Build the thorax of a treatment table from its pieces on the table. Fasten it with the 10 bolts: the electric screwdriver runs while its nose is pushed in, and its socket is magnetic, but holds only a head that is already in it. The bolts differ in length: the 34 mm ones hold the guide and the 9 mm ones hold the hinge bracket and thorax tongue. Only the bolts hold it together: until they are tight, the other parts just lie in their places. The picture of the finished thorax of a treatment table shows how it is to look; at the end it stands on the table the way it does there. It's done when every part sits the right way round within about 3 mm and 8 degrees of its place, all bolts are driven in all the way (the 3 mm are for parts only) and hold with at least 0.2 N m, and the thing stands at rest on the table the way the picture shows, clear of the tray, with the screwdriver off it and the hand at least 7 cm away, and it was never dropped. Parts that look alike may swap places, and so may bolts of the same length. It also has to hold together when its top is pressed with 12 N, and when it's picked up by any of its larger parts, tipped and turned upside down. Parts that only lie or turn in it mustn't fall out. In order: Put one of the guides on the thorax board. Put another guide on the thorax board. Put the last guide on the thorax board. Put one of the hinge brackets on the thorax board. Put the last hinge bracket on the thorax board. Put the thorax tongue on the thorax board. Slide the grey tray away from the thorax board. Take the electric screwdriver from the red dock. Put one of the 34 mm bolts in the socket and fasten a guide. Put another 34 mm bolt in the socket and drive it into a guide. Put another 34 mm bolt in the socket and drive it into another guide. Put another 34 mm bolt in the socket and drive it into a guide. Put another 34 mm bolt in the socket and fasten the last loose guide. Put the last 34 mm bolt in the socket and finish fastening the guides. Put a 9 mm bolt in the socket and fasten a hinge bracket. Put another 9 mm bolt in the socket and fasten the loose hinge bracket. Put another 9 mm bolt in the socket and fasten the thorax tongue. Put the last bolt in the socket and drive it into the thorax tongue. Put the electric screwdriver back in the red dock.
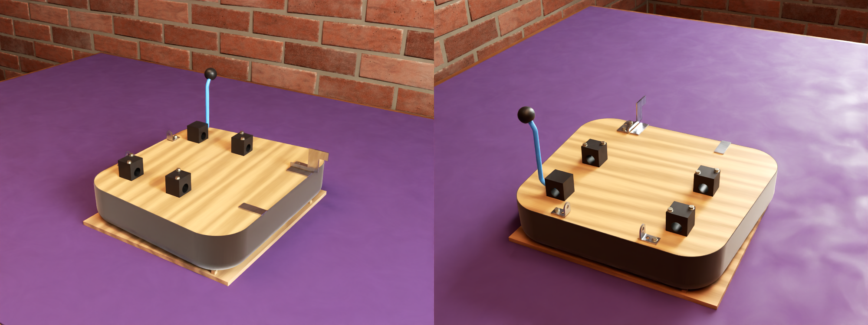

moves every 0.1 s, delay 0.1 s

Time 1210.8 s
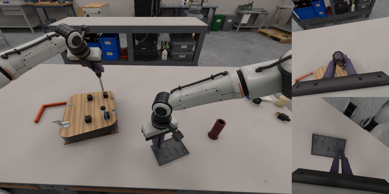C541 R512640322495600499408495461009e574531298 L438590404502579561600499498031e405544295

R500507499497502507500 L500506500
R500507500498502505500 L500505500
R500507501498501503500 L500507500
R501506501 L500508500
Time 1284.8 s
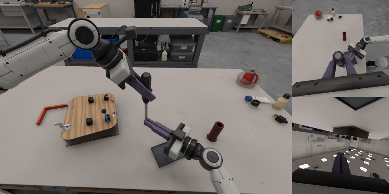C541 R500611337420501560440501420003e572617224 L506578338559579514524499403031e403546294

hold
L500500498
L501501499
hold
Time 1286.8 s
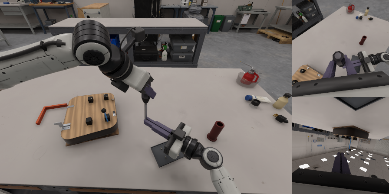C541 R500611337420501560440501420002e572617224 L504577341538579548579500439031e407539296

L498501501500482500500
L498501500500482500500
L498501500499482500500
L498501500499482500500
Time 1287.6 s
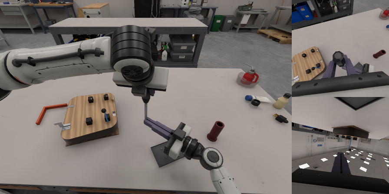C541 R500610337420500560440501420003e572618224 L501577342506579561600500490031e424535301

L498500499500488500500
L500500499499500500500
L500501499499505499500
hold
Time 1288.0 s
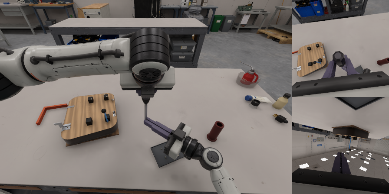C541 R500611337420500560440501420003e572617224 L501578342500579561600500501031e426534302

hold
hold
hold
hold
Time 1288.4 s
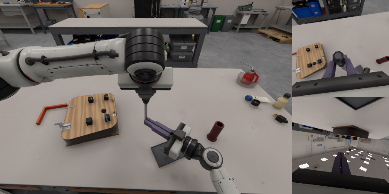C541 R500611337420500560440501420002e572617224 L501578342501579562600499500031e426534302

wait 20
R500500500500500500514
R500500500500500500512
hold
R499499500
hold
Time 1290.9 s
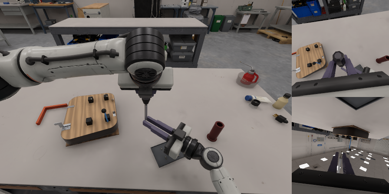C541 R500611337420500560440501420016e572617224 L501578342501579561600499500031e426534302

R502500498
R505501495500500499500 L499499501
R511502491501500497500 L495499504
R516503489503500492500 L489499508
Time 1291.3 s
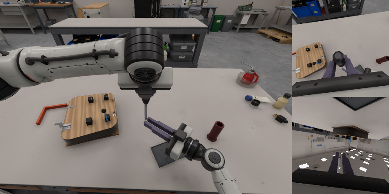C541 R502611335420501560440503420014e574617222 L500578342501579561600499500031e425535301

R517506490507499483500 L479499514
R516510492511497474500 L469500520
R514512494513494467500 L463500525
R513513494515491463500 L460499528
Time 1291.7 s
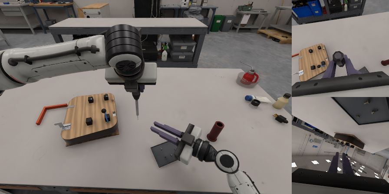C541 R509615331422522558451536420014e587614222 L487578351501579561600499499031e414536298

R513514495515488461500 L459498529
R514515495514485461509 L459499528
R515514495513482462500 L457501527500501501500e473501485
R516514494512479462515e521481536 L456501527
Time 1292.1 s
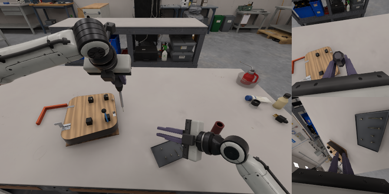C541 R516620329433554550502569428014e599607234 L469578364501580560600499499031e401537292

R516513493510476464500 L458500527
R516512493508473465500 L459500526
R516513492506471467500 L458502526
R517511492504469468500 L458500527501500500500
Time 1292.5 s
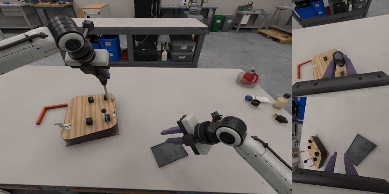C541 R523627326452580536564560451029e605597251 L450579376501580560600500498031e393539287

R517511491501467470500 L458500527
R517511492499465472500 L459499527
R516511491496464474500 L459498528
R516509491494464476500 L461498527
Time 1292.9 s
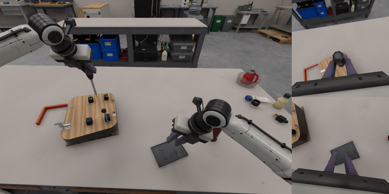C541 R531632322478596516597523496029e603588267 L431580388502580560600499498031e391540285

R515508493493466480500 L465499525
R513506494493471484500 L471500520
R508503496494481490500 L481500512
R504501498496491495500 L491502506e501498501
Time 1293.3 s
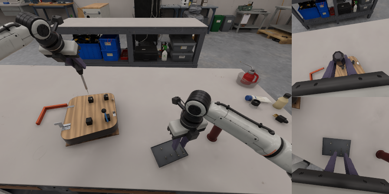C541 R537635320498600501593501537029e597582276 L418580397502580561600499498031e393541286

R502501499499496498500 L497513502
L500521499500501500500
L500515498
hold
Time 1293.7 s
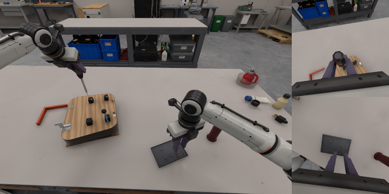C541 R537636319500600500592500540029e597582276 L417588398502579561600500497031e392544286

hold
hold
hold
hold
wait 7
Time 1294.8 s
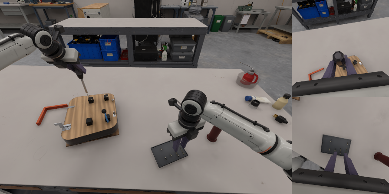C541 R537636320500600500592500540029e597582277 L417587397502579561600499497031e392544286

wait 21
R500501500 L500500499
R500502500 L501501499
R500505500 L500502500
R499508500 L500502500
R499510500 L500502501
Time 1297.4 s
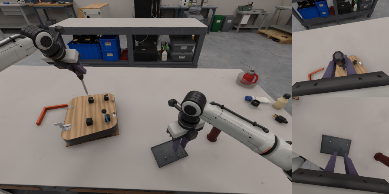C541 R537638320500600500592500540029e596583276 L417588397502579561600499497031e392544286

R500510500 L501502502
R500510500 L501502501
R500510500 L501502499
R500507500 L500503499
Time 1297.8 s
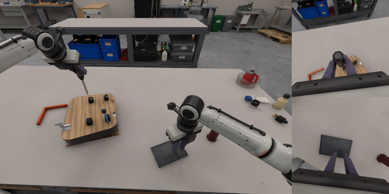C541 R537642320500600500592500540029e596585275 L417589398502579561600500497031e392544286

R500503500 L500504499
L500505500
L500506500
R500500500
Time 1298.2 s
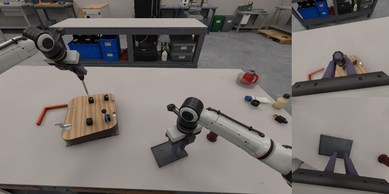C541 R537643320500600501592500540029e596585275 L417589398502579561600500497031e392545286

hold
hold
hold
hold
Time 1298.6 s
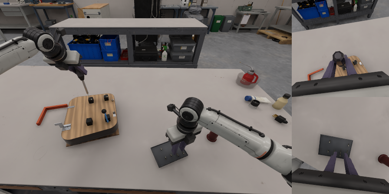C541 R537643320500600501592500540029e596585275 L417589398502579561600500497031e392545286

hold
L500498501
L500492501
L501491500
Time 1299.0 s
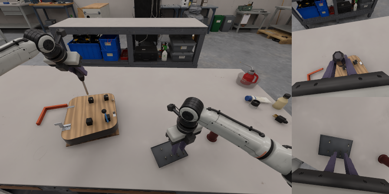C541 R537643320500600500592500540029e596585275 L417590398502579561600499497031e392545286

L501493500
L500494500
L499494499
L500495499
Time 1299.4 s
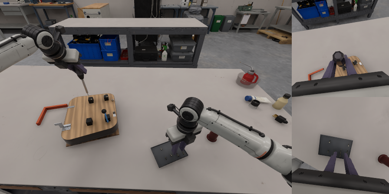C541 R537643320500600500592500540029e596585275 L417588398502579561600499497031e392544286

L500496499
L501497500
hold
hold
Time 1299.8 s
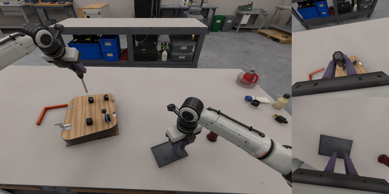C541 R537643320500600500592500540029e596585275 L417587398502579561600499497031e392544287

hold
hold
hold
hold
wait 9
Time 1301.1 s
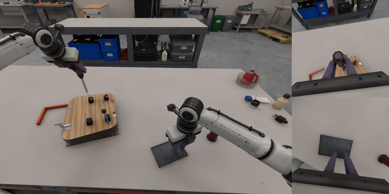C541 R537643320500600500592500540029e596585275 L417587398502579561600499497031e392544286

hold
hold
hold
hold
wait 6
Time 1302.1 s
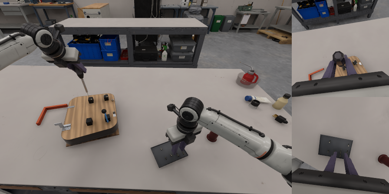C541 R537643320500600500592500540029e596585275 L417587398502579561600499497031e392544286

hold
hold
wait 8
L500501499
L499503498
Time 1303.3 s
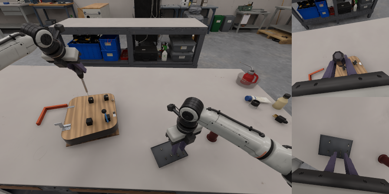C541 R537643320500600500592500540029e596585275 L417587398502579561600499497031e392544286

L499503499
hold
L500501500
L501502500
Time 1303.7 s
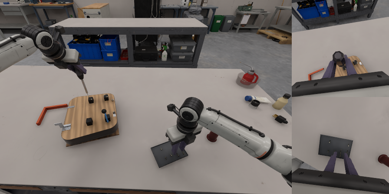C541 R537643320500600500592500540029e596585275 L417588398502579561600499497031e392544286

L500503500
L500502500
L499503499
L500504500
